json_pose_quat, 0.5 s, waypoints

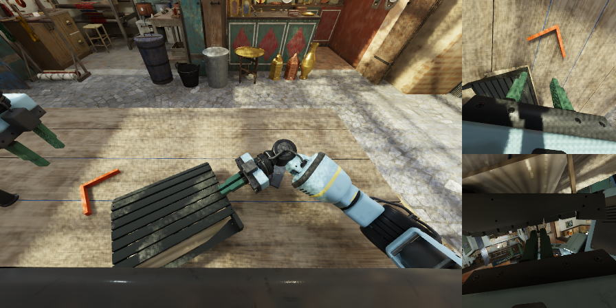R 405 21 122, -45 85 -27, -89 -46 0, 6. L 434 437 256, 0 0 -100, 100 6 0, 46. Base. Head 0 50. Camera 194 0 537, 64 0 -77, 0 -100 0
{"right": {"position": [0.405, 0.021, 0.122], "rotation": [0.313, -0.681, 0.412, 0.518], "gripper": 0.006}, "left": {"position": [0.434, 0.437, 0.256], "rotation": [0.001, 0.686, 0.728, 0.001], "gripper": 0.046}, "base": [0.000, 0.000, 0.000], "head": [0.002, 0.874]}

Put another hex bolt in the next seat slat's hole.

{"right": {"position": [0.406, 0.019, 0.121], "rotation": [0.327, -0.664, 0.401, 0.540], "gripper": 0.000}, "left": {"position": [0.433, 0.438, 0.256]}, "head": [0.000, 0.874]}
